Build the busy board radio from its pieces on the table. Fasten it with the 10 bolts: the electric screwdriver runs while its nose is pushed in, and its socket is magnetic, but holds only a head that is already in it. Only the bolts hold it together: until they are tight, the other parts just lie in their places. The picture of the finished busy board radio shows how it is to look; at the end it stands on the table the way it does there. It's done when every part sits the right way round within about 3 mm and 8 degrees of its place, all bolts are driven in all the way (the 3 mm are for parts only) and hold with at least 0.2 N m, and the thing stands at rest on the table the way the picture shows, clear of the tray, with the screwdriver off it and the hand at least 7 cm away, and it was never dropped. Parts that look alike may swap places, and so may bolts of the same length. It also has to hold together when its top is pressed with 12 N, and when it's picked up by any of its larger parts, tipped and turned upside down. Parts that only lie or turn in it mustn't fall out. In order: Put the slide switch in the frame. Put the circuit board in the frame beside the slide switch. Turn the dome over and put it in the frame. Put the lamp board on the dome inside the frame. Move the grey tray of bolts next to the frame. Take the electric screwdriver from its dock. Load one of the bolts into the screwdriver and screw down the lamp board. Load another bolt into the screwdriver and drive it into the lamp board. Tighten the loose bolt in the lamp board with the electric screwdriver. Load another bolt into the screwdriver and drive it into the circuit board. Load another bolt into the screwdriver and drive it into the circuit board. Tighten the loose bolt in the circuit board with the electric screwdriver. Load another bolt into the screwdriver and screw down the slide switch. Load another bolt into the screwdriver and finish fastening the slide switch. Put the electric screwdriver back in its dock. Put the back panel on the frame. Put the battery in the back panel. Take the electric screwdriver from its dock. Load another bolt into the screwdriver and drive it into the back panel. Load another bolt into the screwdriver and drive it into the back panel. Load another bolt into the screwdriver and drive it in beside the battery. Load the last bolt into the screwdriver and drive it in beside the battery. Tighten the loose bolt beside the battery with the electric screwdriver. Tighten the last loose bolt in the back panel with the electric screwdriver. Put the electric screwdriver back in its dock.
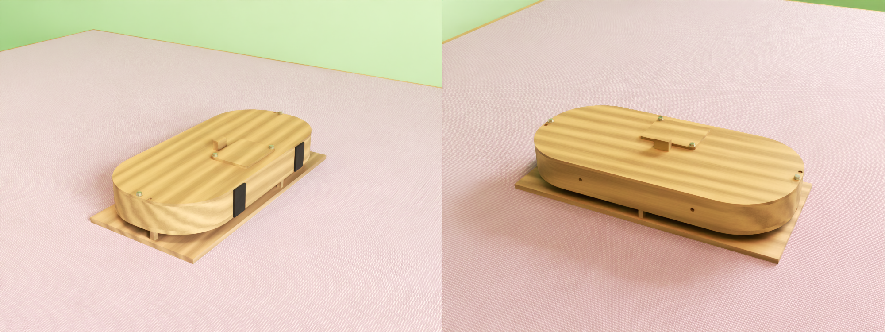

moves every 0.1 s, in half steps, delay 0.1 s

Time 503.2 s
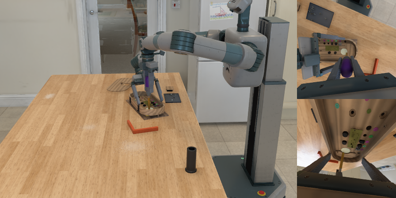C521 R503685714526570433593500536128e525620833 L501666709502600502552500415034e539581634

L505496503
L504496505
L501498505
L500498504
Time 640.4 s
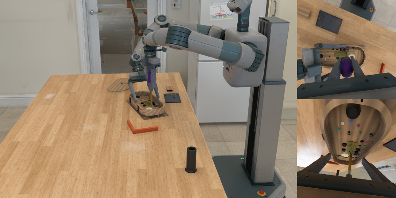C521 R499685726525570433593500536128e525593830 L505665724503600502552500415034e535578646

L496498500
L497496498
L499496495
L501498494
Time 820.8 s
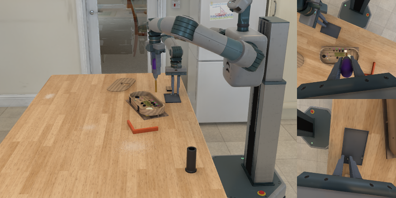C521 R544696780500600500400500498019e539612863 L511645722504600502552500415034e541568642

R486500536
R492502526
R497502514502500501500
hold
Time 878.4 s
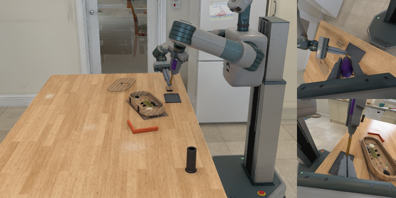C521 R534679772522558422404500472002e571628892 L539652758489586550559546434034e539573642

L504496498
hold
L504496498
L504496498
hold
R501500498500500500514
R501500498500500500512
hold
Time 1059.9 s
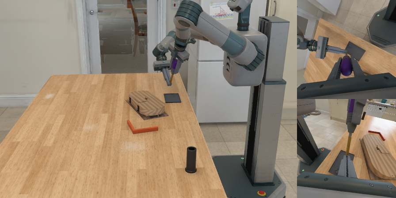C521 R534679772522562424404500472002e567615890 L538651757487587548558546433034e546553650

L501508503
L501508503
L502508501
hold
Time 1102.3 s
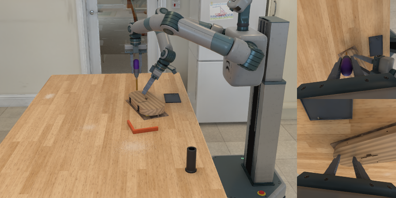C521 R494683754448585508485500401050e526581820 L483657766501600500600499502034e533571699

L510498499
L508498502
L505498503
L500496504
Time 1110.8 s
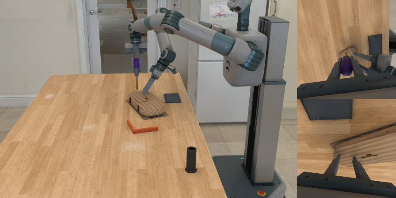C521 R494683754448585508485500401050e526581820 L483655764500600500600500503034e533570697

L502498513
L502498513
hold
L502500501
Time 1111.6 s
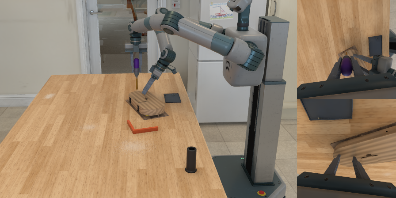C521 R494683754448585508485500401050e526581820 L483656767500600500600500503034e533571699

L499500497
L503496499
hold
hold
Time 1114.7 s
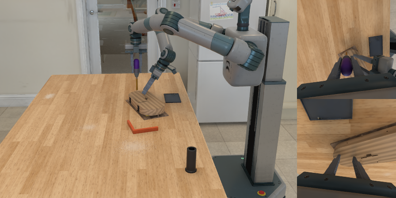C521 R494683754448585508485500401050e526581820 L483657766500600500600500503034e533571698

hold
L499496502
L498496499
L498496496
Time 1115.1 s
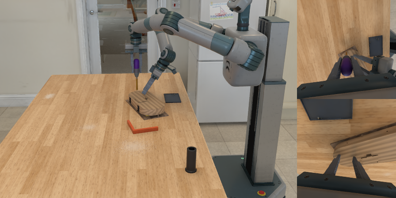C521 R494683754448585508485500401050e526581820 L483657767500600500600500503034e533571699

L499496495
L502496492
L505496491
L508496493
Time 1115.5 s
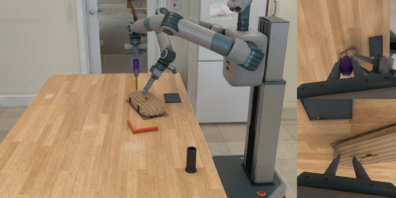C521 R494683754448585508485500401050e526581820 L483657767501600500600499503034e532572699

hold
L504496498
L502494501
hold
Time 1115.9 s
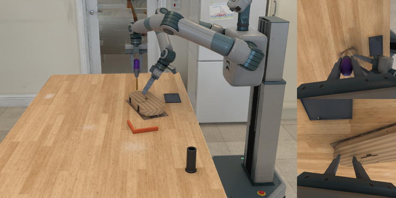C521 R494683754448585508485500401050e526581820 L483657766500600501600500503034e532571698

hold
hold
hold
hold
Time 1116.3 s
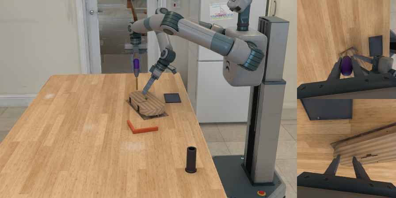C521 R494683754448585508485500401050e526581820 L483656767500600500600500503034e532571699

hold
hold
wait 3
L504498498
L503500499
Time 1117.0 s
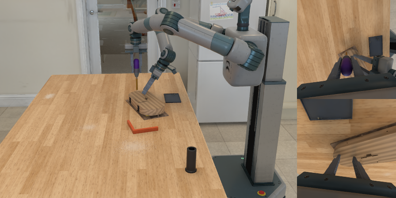C521 R494683754448585508485500401050e526581820 L483656767500600500600500503034e532571699

L501504498
L501504498
L504506498
L504504498
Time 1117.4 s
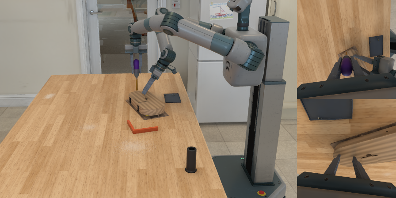C521 R494683754448585508485500401050e526581820 L483657767500600500600500503034e532572699

L504504498
L502496497
hold
hold
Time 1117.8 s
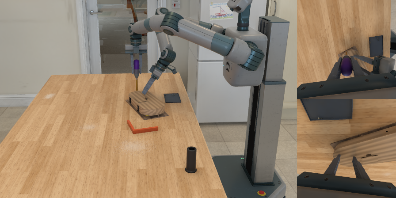C521 R494683754447585508485500401050e526581820 L483658767500600500600500503034e532572699

hold
hold
hold
hold
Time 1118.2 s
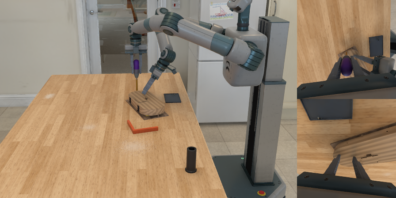C521 R494683754448585508485500401050e526581820 L483658767500600500600500503034e532572699

hold
L503496499
hold
hold
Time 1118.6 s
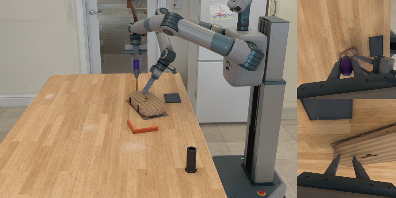C521 R494683754448585508485500401050e526581820 L483658767500600500600500503034e532572699

hold
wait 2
L504496498
L505498496
L506498497
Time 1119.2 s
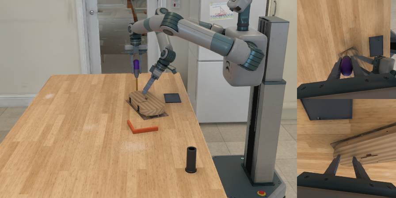C521 R494683754448585508485500401050e526581820 L483658767500600500600500503034e532572699

L505498499
L503498499498500499500
L501500498
L499500497
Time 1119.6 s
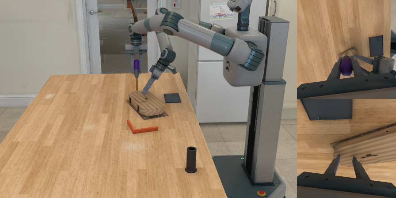C521 R494683754448585508485500401050e526581820 L483658767500600500600500503034e532572699

L500500496
L499500493
L502500492
L503500490
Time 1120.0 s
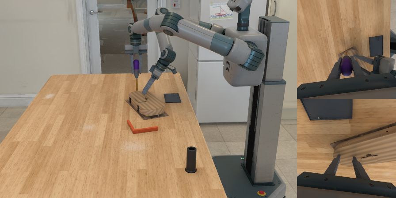C521 R494683754447585508485500401050e526581820 L483658767500600500600500503034e532572699

L507500492
L507500495
L508502498
L507502499
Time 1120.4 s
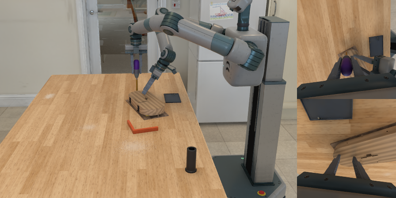C521 R494683754448585508485500401050e526581820 L483658766500600501600500503034e532572698

L505502503
L502500504
L499500502
L498500499
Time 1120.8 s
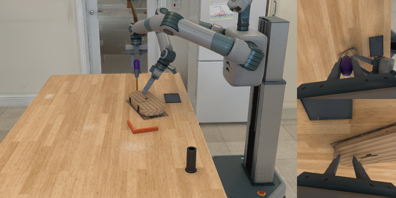C521 R494683754448585508485500401050e526581820 L483658767500600500600500503034e532572699

L498500496
L499500493
L501500489
L504500489
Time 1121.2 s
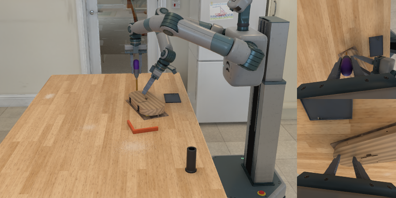C521 R494683754447585508485500401050e526581820 L483658767501600500600499503034e532573699

L508500491
hold
L504498498
L503498499
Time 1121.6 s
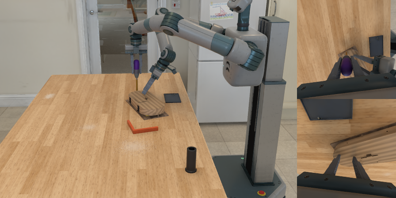C521 R494683754448585508485500401050e526581820 L483658766500600501600500503034e532572698

hold
L503498499
hold
hold
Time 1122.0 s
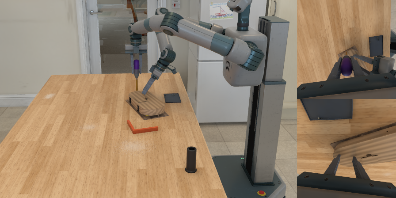C521 R494683754448585508485500401050e526581820 L483658767500600500600500503034e532572699

hold
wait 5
L502500497
L502502497
L502506497
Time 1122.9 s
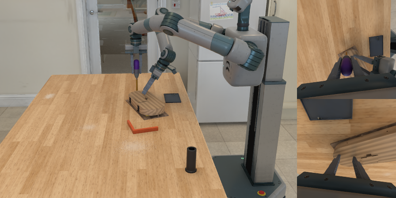C521 R494683754448585508485500401050e526581820 L483658767500600500600500503034e532572699

L504508498
L504496498
hold
hold
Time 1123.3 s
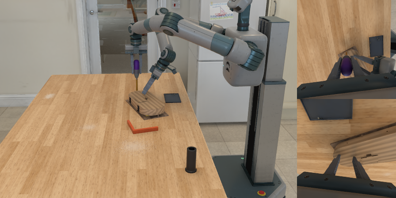C521 R494683754448585508485500401050e526581820 L483658767500600500600500503034e532572699

hold
hold
hold
hold
hold
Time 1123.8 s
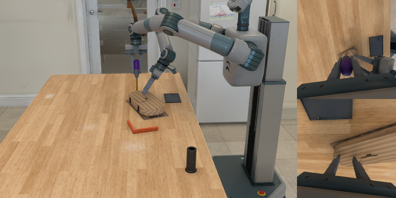C521 R494683754448585508485500401050e526581820 L483658767500600500600500503034e532572699

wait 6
L502496497
L502494497
L503492495
L503488495
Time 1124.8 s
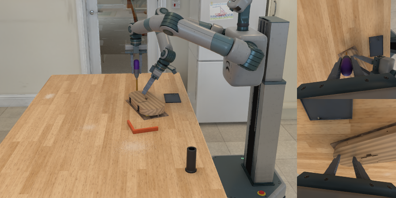C521 R494683754448585508485500401050e526581820 L483658767500600500600500503034e532572699

L503484495
L502482492
L503484490
L502488488
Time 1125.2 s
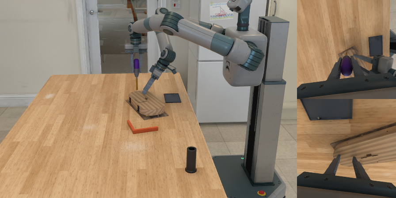C521 R494683754448585508485500401050e526581820 L483656766500600500600500503034e532571698

L504492489
L503496490
L502496492
hold
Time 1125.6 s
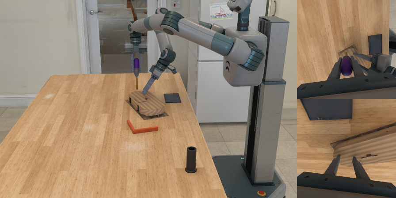C521 R494683754448585508485500401050e526581820 L483655764500600499600500503034e532570697

hold
hold
hold
hold
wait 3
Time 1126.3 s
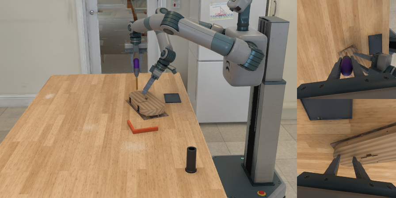C521 R494683754448585508485500401050e526581820 L483655764500600499600500503034e532570697

hold
hold
hold
hold
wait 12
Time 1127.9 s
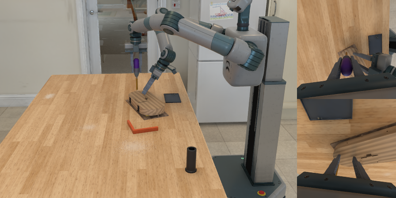C521 R494683754448585508485500401050e526581820 L483655764500600499600500503034e532570697

hold
hold
hold
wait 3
L503496499
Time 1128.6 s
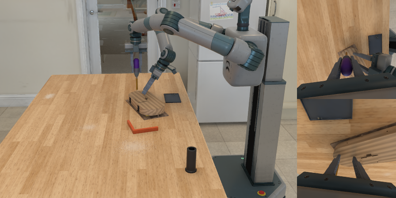C521 R494683754448585508485500401050e526581820 L483655764500600499600500503034e532570697

L502496504
L502498508
L503498511
L502500513
L504498509
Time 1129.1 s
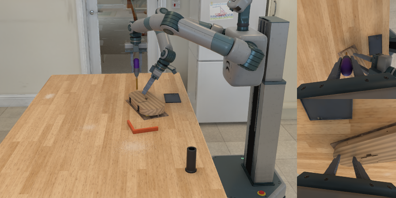C521 R494683754448585508485500401050e526581820 L483655765500600499600500503034e532571698

L504498505
L503498502
L503500499
L503502499
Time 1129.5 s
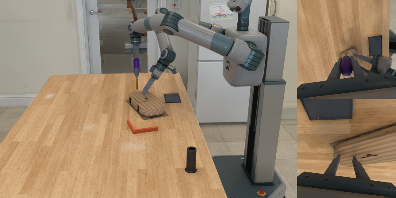C521 R494683754448585508485500401050e526581820 L483656767500600499600500503034e532571699

L501502498
hold
L498500499
L499500497
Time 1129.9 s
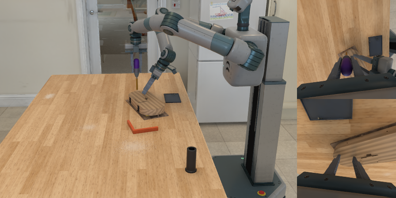C521 R494683754447585508485500401050e526581820 L483656767501600499600500503034e532572699

L500500496
L502498497
hold
hold
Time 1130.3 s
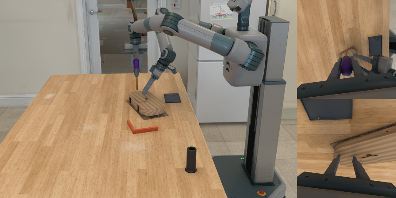C521 R494683754448585508485500401050e526581820 L483656767501600500600499503034e532572699

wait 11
L502500497
L503502499
L503504499
hold
L501504498
L500502496
hold
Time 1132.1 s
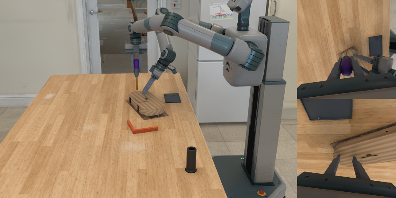C521 R494683754447585508485500401050e526581820 L483656766500600499600500503034e532572699

L503502495
hold
L506502497
L505502499
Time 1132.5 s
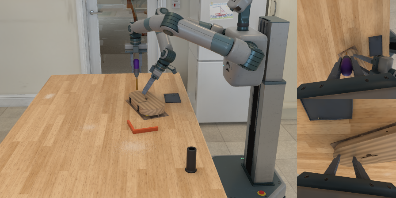C521 R494683754448585508485500401050e526581820 L483656766500600500600500503034e532572698

L504502500
hold
L502502501
L502502501
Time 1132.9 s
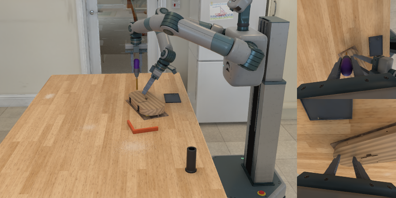C521 R494683754448585508485500401050e526581820 L483656766500600500600500503034e532572699

L498502499
L499502497
L499502495
L501502494
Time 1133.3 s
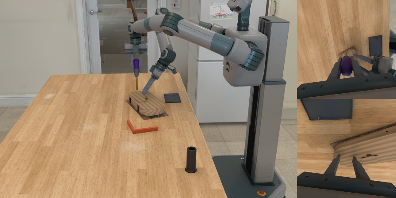C521 R494683754447585508485500401050e526581820 L483656767501600499600499503034e532572699

L504502493
hold
L506502497
L507502499
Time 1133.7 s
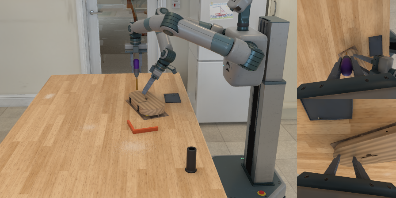C521 R494683754447585508485500401050e526581820 L483656766500600500600500503034e532572698

L508504502
L506502501
L503502499
hold
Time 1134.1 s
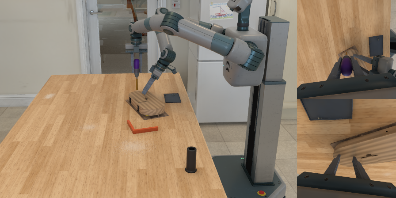C521 R494683754448585508485500401050e526581820 L483656766499600499600501503034e532571698

hold
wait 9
L504504498
L504506498
L504508498
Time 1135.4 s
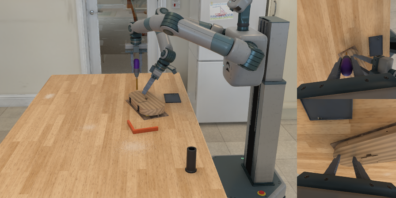C521 R494683754447585508485500401050e526581820 L483656766500600500600500503034e532572699

L504510498
L504512498
L502514497
L502496497
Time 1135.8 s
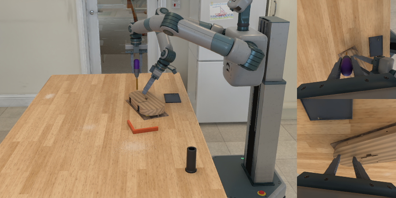C521 R494683754447585508485500401050e526581820 L483657767500600500600500503034e532572698

hold
L500494496497500501500
L502500497
hold
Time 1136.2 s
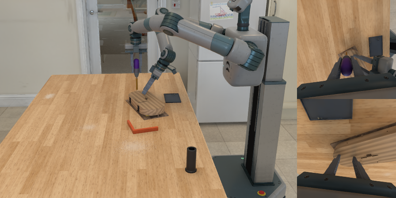C521 R494683754448585508485500401050e526581820 L483656767500600500600500503034e532572698

hold
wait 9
L504504498
hold
L502502497
